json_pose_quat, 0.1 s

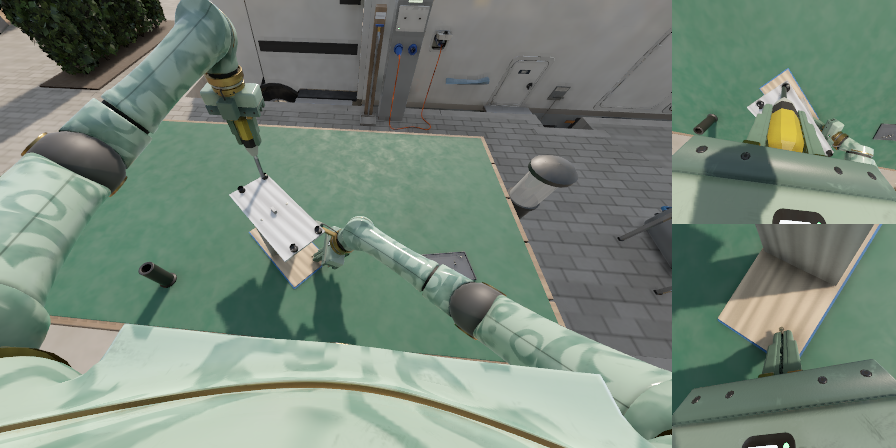R 407 95 21, 0 57 -82, 100 1 1, 2. L 567 266 330, 1 0 -100, 1 -100 0, 33. Base. Head 5 57. Camera 111 7 677, 55 5 -84, 9 -100 0
{"right": {"position": [0.407, 0.095, 0.021], "rotation": [0.211, -0.671, -0.678, -0.214], "gripper": 0.002}, "left": {"position": [0.567, 0.266, 0.330], "rotation": [0.001, -1.000, -0.004, -0.003], "gripper": 0.033}, "base": [0.000, 0.000, 0.000], "head": [0.094, 0.991]}

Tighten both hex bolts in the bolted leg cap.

{"right": {"position": [0.407, 0.094, 0.019], "rotation": [0.210, -0.672, -0.678, -0.211], "gripper": 0.000}, "left": {"position": [0.568, 0.265, 0.326], "gripper": 0.000}}
